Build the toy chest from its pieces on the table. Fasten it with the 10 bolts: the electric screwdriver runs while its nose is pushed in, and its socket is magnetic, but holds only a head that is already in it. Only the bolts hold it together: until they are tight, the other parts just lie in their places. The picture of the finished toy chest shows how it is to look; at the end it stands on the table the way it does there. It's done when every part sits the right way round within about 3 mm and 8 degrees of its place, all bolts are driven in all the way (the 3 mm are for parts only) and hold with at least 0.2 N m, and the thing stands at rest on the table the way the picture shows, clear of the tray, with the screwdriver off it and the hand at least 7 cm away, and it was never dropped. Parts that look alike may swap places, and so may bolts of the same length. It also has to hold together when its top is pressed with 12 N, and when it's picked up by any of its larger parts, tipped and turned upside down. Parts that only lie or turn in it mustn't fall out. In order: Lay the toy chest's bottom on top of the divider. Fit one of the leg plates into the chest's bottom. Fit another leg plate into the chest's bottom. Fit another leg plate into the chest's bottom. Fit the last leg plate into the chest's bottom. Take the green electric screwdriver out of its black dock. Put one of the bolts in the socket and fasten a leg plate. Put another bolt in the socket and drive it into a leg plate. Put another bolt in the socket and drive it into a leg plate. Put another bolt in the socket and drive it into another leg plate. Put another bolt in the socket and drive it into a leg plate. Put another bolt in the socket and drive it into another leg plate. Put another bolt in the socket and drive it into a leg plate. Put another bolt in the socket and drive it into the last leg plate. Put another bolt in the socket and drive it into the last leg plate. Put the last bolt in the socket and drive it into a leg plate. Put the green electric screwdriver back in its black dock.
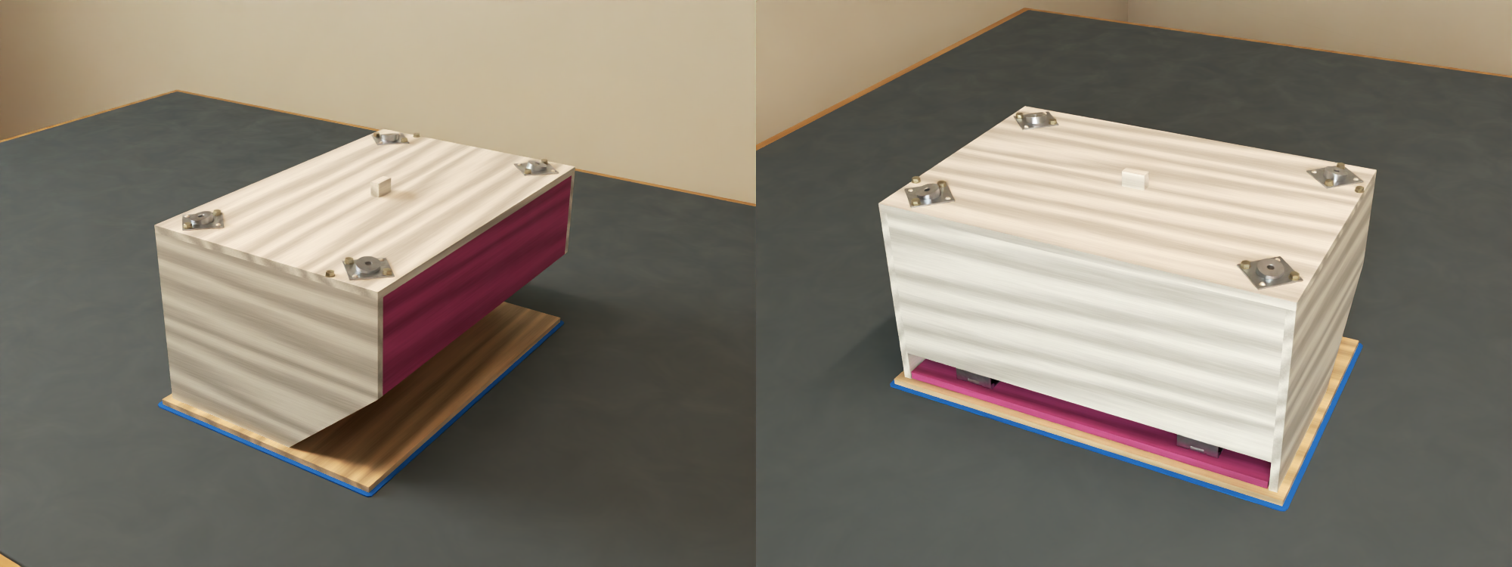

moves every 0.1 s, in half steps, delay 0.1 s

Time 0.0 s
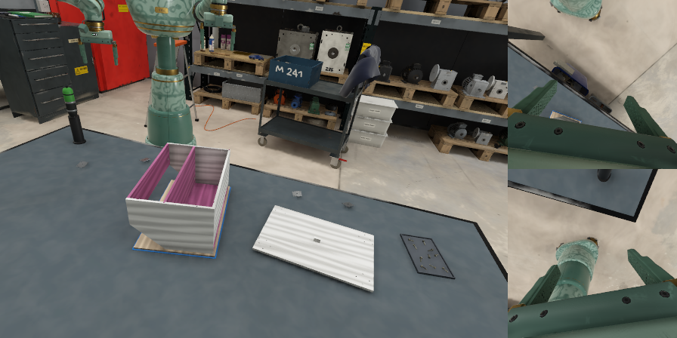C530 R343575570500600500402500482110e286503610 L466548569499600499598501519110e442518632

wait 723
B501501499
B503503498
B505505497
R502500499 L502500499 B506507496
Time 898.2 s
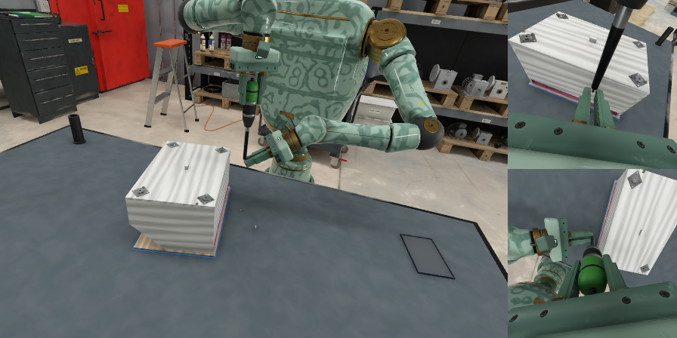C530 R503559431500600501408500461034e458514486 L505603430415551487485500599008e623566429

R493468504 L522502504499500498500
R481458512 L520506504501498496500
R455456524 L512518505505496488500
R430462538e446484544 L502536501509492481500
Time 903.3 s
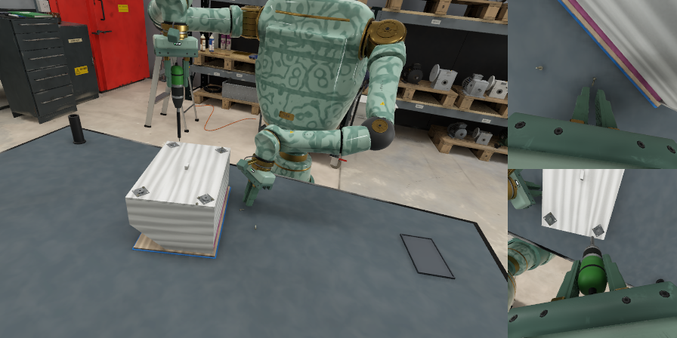C530 R450560460500600500408500461034e426520526 L510640431479597486449501586012e591570431

hold
hold
R501498502 L500500500
R501500502 L497500497
R501502502e500510500 L493502496
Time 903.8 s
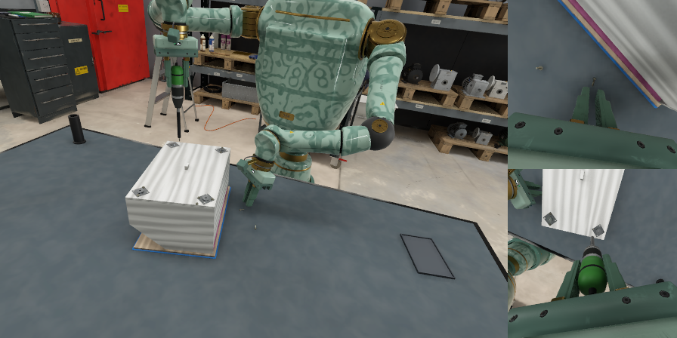C530 R450561460500600500408500461034e426521526 L509640431479597486449501586012e591570431

R501502502 L488502493
R502504501 L484504490
R502500501 L483504491
R502500501 L483506491
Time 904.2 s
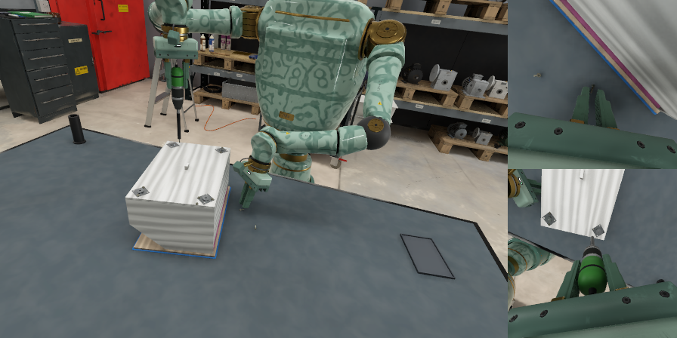C530 R450562460500600500408500461034e426522526 L506641429479597486450501586012e588570431

R501500502 L487506491
L489508493
L493510496500500500500
R502498501 L495512497
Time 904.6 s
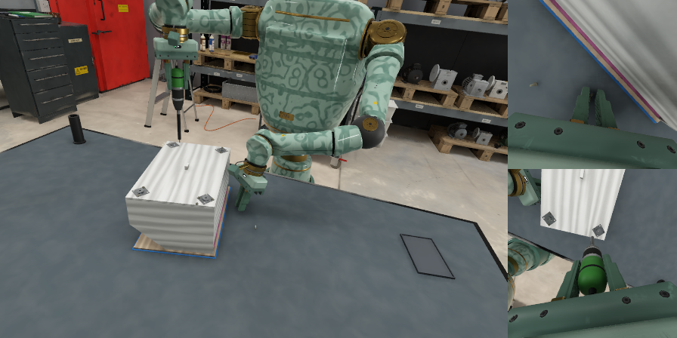C530 R450562460500600500408500461034e426523526 L503643428479597486450501586012e585570432

L500510500
L501508502
R500498500
L501502502
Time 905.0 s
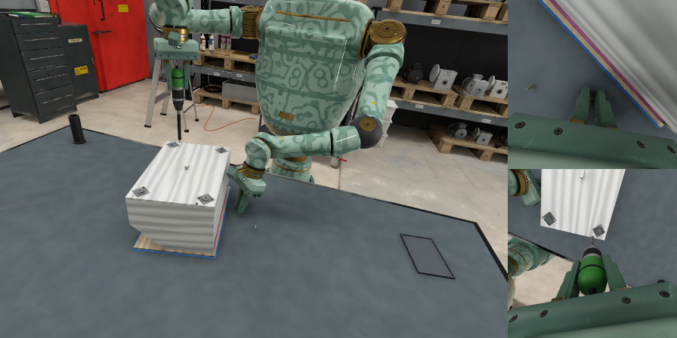C530 R450562460500600500408500461034e426523526 L503644427479597486449501586011e584571433

hold
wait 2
R501500502 L501502502500500500496
R501506502
R500510500
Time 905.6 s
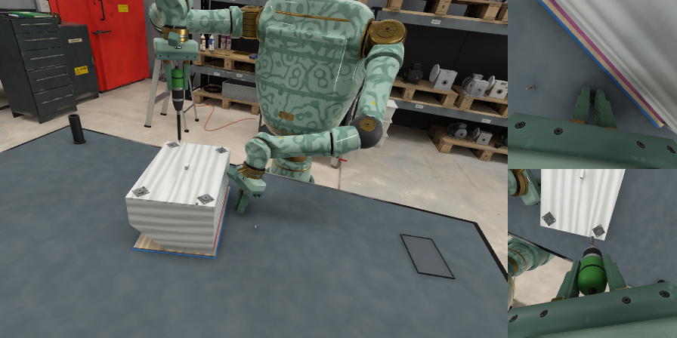C530 R450563460500600500408500461034e426523526 L503644428479597486449501586006e584571433

R500508500 L500502500500500500497
R500508500
R500512500
R500512500 L502500501500500500507
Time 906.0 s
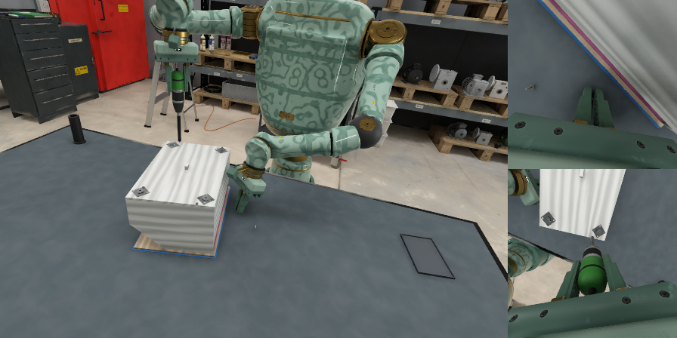C530 R450564460500600500408500461034e427524526 L503644428479597486450501586006e584571433

L506498500
L513498500
L519498500
L523500499
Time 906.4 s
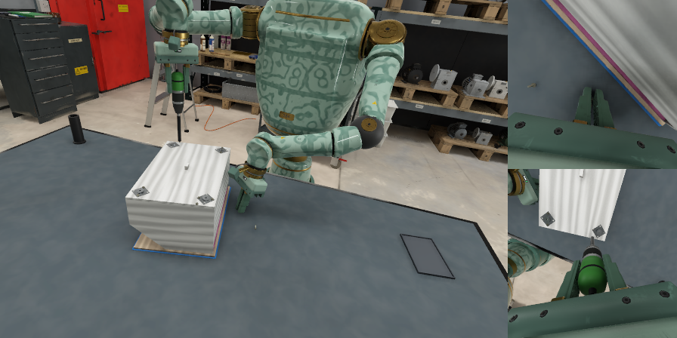C530 R450565460500600500408500461034e427524526 L505644428479597486450501586006e587571432

L523500499
L525500501
L525498501
L525498501e528502502
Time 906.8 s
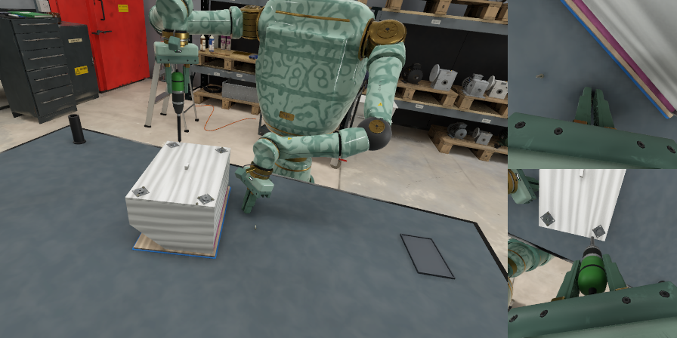C530 R450565460500600500408500461034e427524526 L510644428479597486449501586006e592571431

L527500500
L527500500
L525500501
L525500501
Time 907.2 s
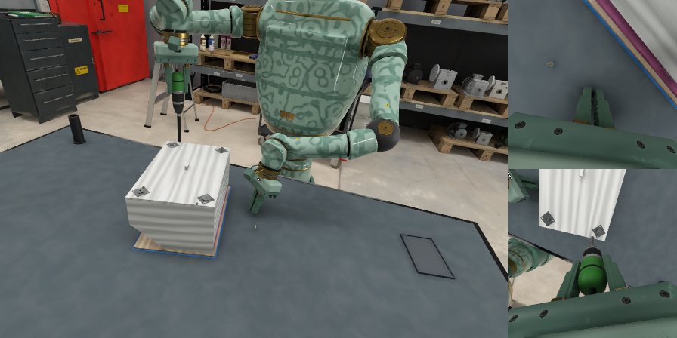C530 R450565460500600500408500461034e427524526 L517644428479597486449501586006e597571431

L525500501
L527500500
L525500501
L525502501
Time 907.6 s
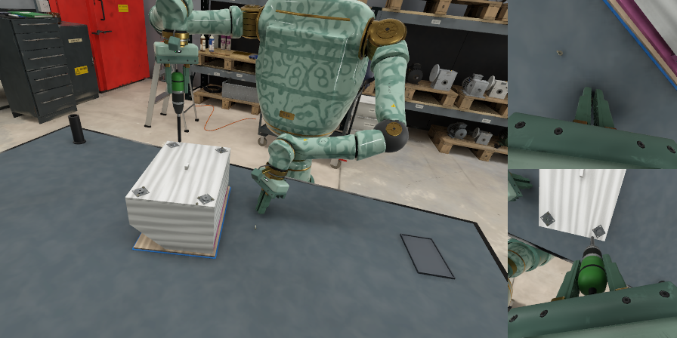C530 R450565460500600500408500461034e427524526 L522644428479597486449501586006e603571430

L523500501
L525498501
L523498501
L519502500
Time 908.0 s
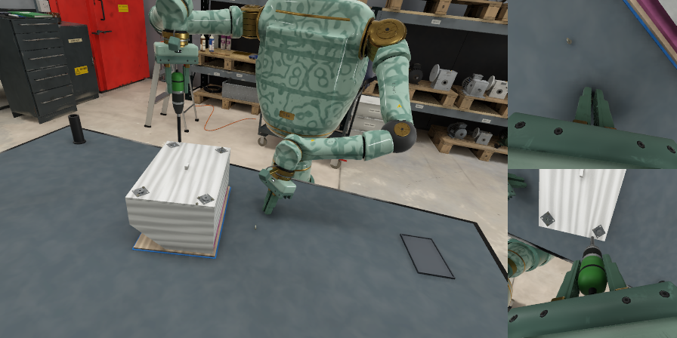C530 R450565460500600500408500461034e427524526 L527644428479597486449501586006e608570430

L515504500
L510502499
L504500501
L501500502502500499515
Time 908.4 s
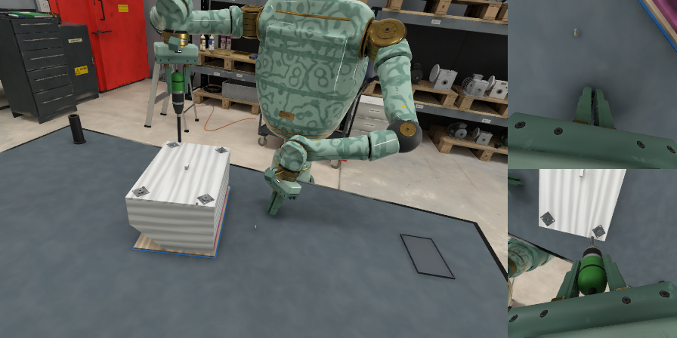C530 R450565460500600500408500461034e427524526 L530644428479597486449501586006e610570430

L501500502502500499506
hold
hold
hold
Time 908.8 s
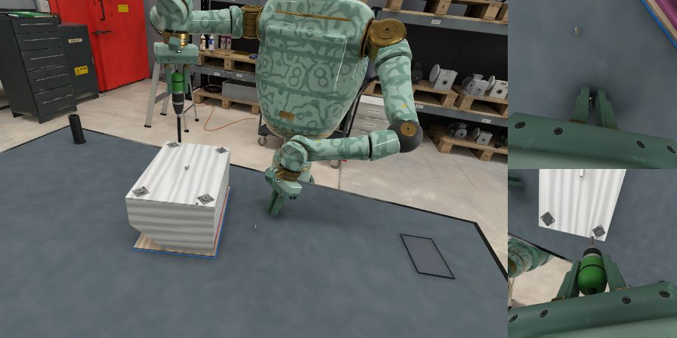C530 R450565460500600500408500461034e427524526 L530644428479597487449501586012e610570430

hold
hold
hold
hold
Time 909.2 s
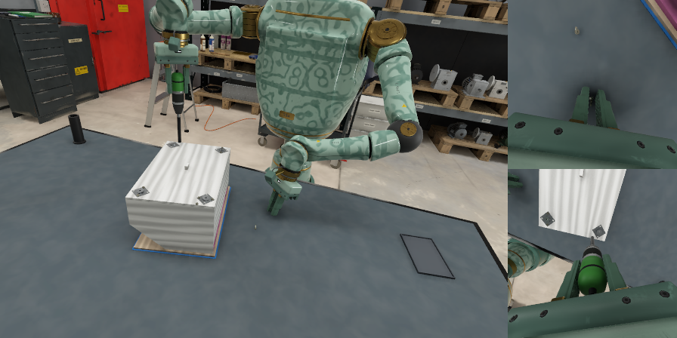C530 R450565460500600500408500461034e427524526 L530644428479597487449501586012e610570430

hold
hold
hold
hold
